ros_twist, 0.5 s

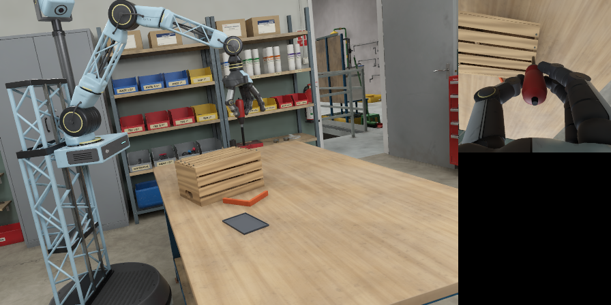R 782 22 1092, 1 2 -100, 77 64 2, 26, tips 0 -27 175, 30 14 177, 0 22 178, -30 95 176. Base. Camera 860 -1593 1250, -10 97 -20, 99 7 -13

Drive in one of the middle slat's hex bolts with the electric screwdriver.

twist: {linear: {x: 0.007, y: -0.009, z: -0.007}, angular: {x: 0.00, y: 0.00, z: 0.00}}
gripper: {position: 0.011}
thumb: {thumb_x: 0.000, thumb_y: 0.000, thumb_z: 0.000}
index: {index_x: 0.000, index_y: 0.000, index_z: 0.000}
middle: {middle_x: 0.000, middle_y: 0.000, middle_z: 0.000}
ring: {ring_x: 0.000, ring_y: 0.000, ring_z: 0.000}
cmd_vel: {linear: {x: 0.000, y: 0.000}, angular: {z: 0.000}}
